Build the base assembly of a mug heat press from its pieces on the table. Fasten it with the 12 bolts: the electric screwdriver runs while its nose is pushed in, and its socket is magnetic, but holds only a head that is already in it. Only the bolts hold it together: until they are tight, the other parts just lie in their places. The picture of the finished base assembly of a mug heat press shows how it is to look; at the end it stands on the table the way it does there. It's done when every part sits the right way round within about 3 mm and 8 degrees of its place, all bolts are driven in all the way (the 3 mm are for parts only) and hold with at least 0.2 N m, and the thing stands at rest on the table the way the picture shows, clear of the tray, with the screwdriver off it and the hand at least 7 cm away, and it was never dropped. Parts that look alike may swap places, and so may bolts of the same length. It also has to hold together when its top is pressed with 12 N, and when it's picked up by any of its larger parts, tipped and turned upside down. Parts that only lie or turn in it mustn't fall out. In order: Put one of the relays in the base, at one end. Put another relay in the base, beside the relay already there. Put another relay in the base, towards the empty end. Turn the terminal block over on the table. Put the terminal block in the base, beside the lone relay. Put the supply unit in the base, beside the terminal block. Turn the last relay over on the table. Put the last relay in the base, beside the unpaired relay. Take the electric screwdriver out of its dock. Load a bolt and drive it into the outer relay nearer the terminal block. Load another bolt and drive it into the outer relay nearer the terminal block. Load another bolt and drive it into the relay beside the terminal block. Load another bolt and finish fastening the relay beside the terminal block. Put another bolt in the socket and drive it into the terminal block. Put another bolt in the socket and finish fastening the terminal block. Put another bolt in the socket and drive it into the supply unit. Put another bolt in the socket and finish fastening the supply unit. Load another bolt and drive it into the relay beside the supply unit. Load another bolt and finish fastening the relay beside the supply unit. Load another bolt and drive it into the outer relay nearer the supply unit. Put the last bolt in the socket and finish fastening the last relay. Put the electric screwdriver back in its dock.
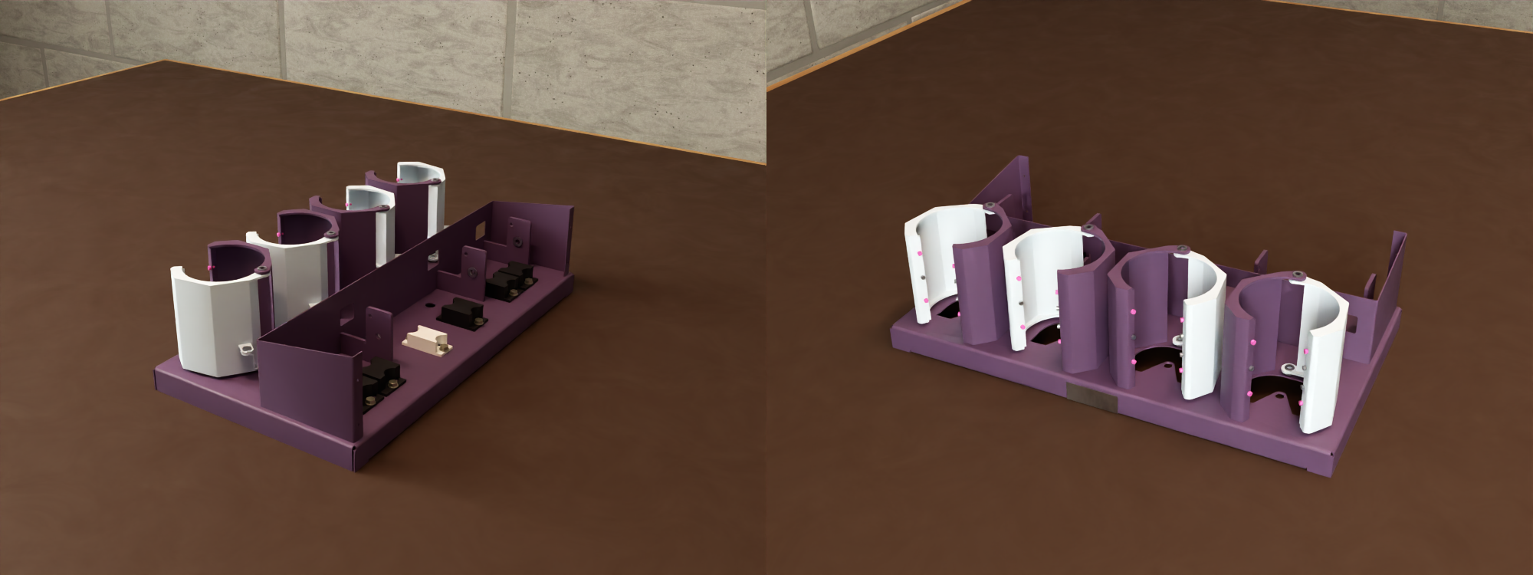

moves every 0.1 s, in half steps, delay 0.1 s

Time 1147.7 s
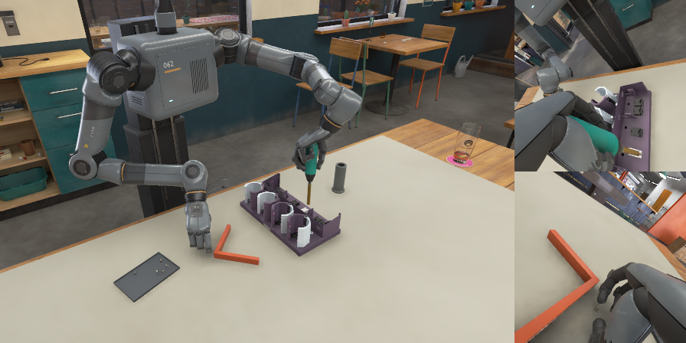C531 R459680444504600495509494401010t517528608i526565609m506544575r487540567e365631488 L539634483510599489597488481028t517475623i526430624m506431624r486457556e540580566

R497502510 Li501513497m499511496
R496500512 Li501513497m499511496
R496500512 Li501513497m499511496
R496500512 Li501513497m499511496
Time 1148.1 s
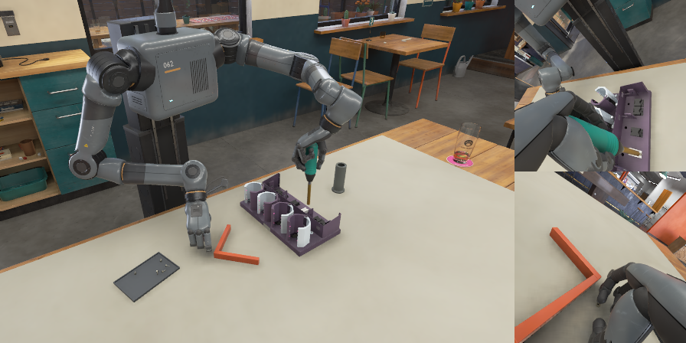C531 R458681446504600495509494401010t517528608i526565609m506544575r487540567e365631489 L539634483510599489597488481028t517475623i526430624m506431624r486457556e540580566

R495498515 Li501513497m499511496
R495498515 Li501513497m499511496
R495500515 Li501513497m499511496
R495500515 Li501513497m499511496
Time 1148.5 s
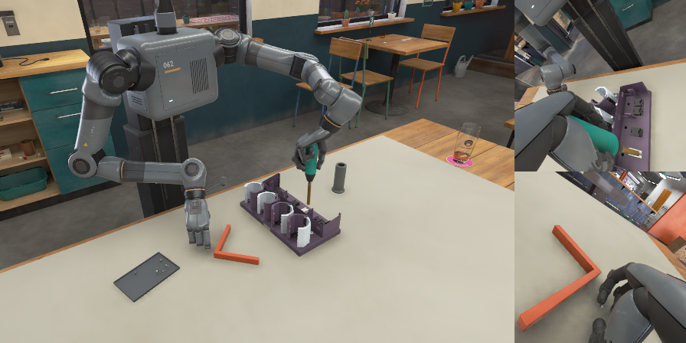C531 R457681449504600495509494401010t517528608i526565609m506544575r487540567e364631490 L539634483510599489597488481028t517475623i526430624m506431624r486457556e540580566

R495500515 Li501513497m499511496
R495500515 Li501513497m499511496
R496500514 Li501513497m499511496
R497500516 Li501513497m499511496
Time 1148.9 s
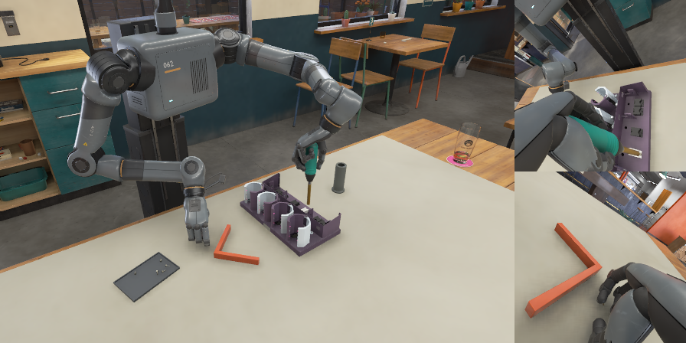C531 R456681452504600495509494401010t517528608i526565609m506544575r487540567e362631492 L539634483510599489597488481028t517475623i526430624m506431624r486457556e540580566

R495500517 Li501513497m499511496
R495496515e493496498 Li501513497m499511496
R497492510 Li501513497m499511496
R497484503 Li501513497m499511496
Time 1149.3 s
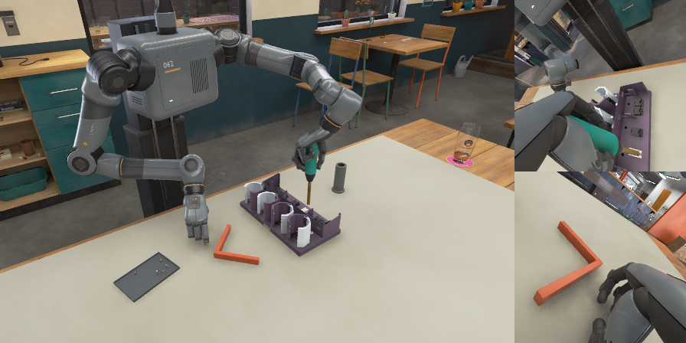C531 R455681455504600495509494401010t517528608i526565609m506544575r487540567e361630493 L539634483510599489597488481028t517475623i526430624m506431624r486457556e540580566

R493476498 Li501513497m499511496
R490474497 Li501513497m499511496
R490478497 Li501513497m499511496
R494486496 Li501513497m499511496
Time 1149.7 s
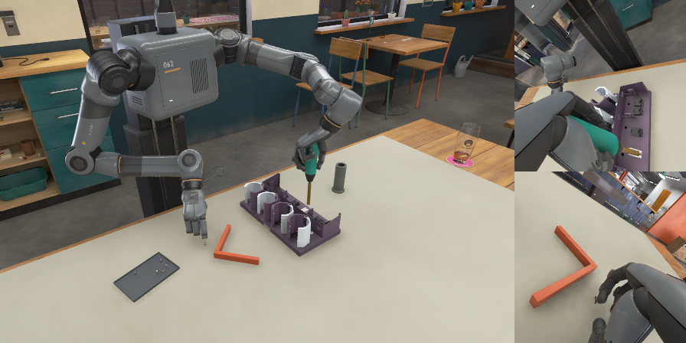C531 R454676455504600495509494401010t517528608i526565609m506544575r487540567e360630493 L539634483510599489597488481028t517475623i526430624m506431624r486457556e540580566

R497494499 Li501513497m499511496
Li501513497m499511496
Li501513497m499511496
Li501513497m499511496
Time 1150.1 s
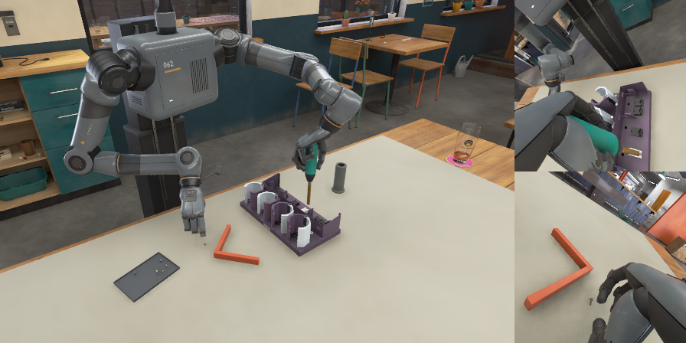C531 R453674455504600495509494401010t517528608i526565609m506544575r487540567e359629493 L539634483510599489597488481028t517475623i526430624m506431624r486457556e540580566

Li501513497m499511496
Li501513497m499511496
Li501513497m499511496
Li501513497m499511496
Li501513497m499511496
Li501513497m499511496
Li501513497m499511496
Li501513497m499511496
Li501513497m499511496
Li501513497m499511496
Li501513497m499511496
Li501513497m499511496
Li501513497m499511496
Li501513497m499511496
Li501513497m499511496
Li501513497m499511496
Li501513497m499511496
Li501513497m499511496
Li501513497m499511496
Li501513497m499511496
Li501513497m499511496
Li501513497m499511496
Li501513497m499511496
Li501513497m499511496
Li501513497m499511496
Li501513497m499511496
Li501513497m499511496
Li501513497m499511496
Li501513497m499511496
Li501513497m499511496
Li501513497m499511496
Li501513497m499511496
Li501513497m499511496
Li501513497m499511496
Li501513497m499511496
Lt503474492i501513497m499512496
Li501513497m499512496
Li501513497m499511496
Li501513497m499511496
Li501513497m499511496
Li501513497m499511496
Li501513497m499511496
Li501513497m499511496
Li501513497m499511496
Li501513497m499511496
Li501513497m499511496
Li501513497m499511496
Li501513497m499511496
Li501513497m499511496
Li501513497m499511496
Li501513497m499511496
Li501513497m499511496
Li501513497m499511496
Li501513497m499511496
Li501513497m499511496
Li501513497m499511496
Li501513497m499511496
Li501513497m499511496
Lt502473492i501513497m499511496
Li501513497m499511496
Li501513497m499511496
Lt502474491i501513497m499512496
Li501513497m499512496
Li501513497m499512496
Li501513497m499512496
Li501513497m499512496
Li501513497m499512496
Li501513497m499512496
Li501513497m499512496
Li501513497m499512496
Li501513497m499512496
Li501513497m499512496
Li501513497m499512496
Li501513497m499512496
Li501513497m499512496
Li501513497m499512496
Li501513497m499512496
Li501513497m499512496
Li501513497m499512496
Li501513497m499512496
Li501513497m499512496
Li501513497m499512496
Li501513497m499512496
Li501513497m499512496
R499496498500502500500t500501500 L497492499i501513497m499512496
R497488499501508497500t500503499i500497499m500500499r500500499 L497480497i501513497m499512496
